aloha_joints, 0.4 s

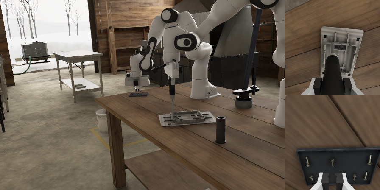R joints -68 26 16 136 -21 20 -84, 386 -735 40, 0 0 -100, -77 64 0, 10. L joints 20 14 20 118 -8 48 25, 517 -13 231, 3 0 -100, -34 -94 -1, 32. Camera 1280 1202 523, -42 -87 -24, -89 45 -6
[0.355, 0.238, 0.348, 2.055, -0.135, 0.836, 0.434, 0.39, -1.194, 0.462, 0.283, 2.366, -0.374, 0.349, -1.461, 0.12]

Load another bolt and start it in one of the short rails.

[0.355, 0.237, 0.348, 2.054, -0.135, 0.838, 0.434, 0.00, -1.185, 0.471, 0.274, 2.366, -0.382, 0.336, -1.451, 0.12]
